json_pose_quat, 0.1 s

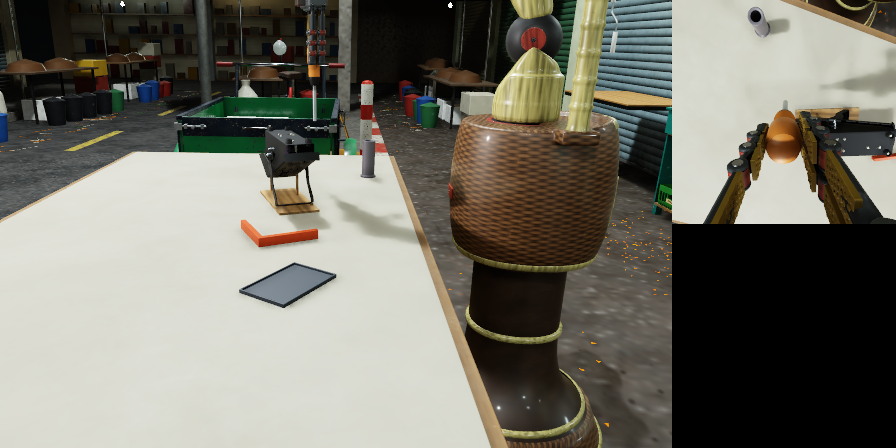R 572 -162 360, -1 -1 -100, -38 93 0, 36. Base. Camera 436 1399 400, 4 -95 -31, -100 -5 1
{"arm": {"position": [0.572, -0.162, 0.360], "rotation": [0.006, 0.193, -0.981, 0.002], "gripper": 0.036}, "base": [0.000, 0.000, 0.000]}

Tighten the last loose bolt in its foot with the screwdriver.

{"arm": {"position": [0.616, -0.125, 0.369], "rotation": [-0.001, 0.193, -0.981, -0.001], "gripper": 0.020}}
